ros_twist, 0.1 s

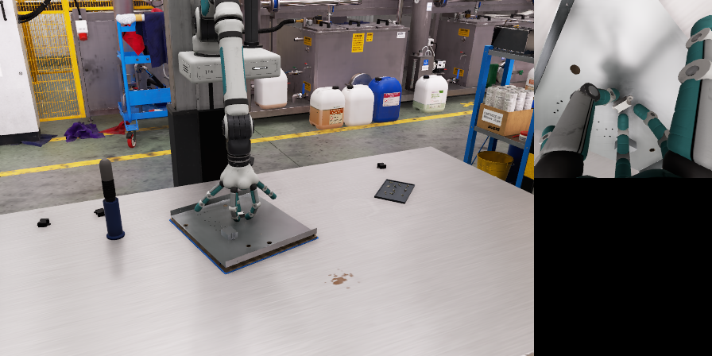R 595 -96 29, 0 0 -100, 100 -3 0, 34, tips 0 -23 147, 113 -37 129, 15 21 146, -16 22 146, -112 -37 129. Base. Camera 1702 -468 650, -85 35 -40, 38 93 0

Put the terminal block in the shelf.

twist: {linear: {x: 0.000, y: 0.000, z: 0.000}, angular: {x: 0.00, y: 0.00, z: 0.00}}
gripper: {position: 0.026}
thumb: {thumb_x: 0.000, thumb_y: 0.016, thumb_z: 0.000}
index: {index_x: 0.000, index_y: 0.000, index_z: 0.000}
middle: {middle_x: 0.000, middle_y: 0.000, middle_z: 0.000}
ring: {ring_x: 0.008, ring_y: -0.014, ring_z: 0.000}
little: {little_x: 0.000, little_y: 0.000, little_z: 0.000}
cmd_vel: {linear: {x: 0.000, y: 0.000}, angular: {z: 0.00}}
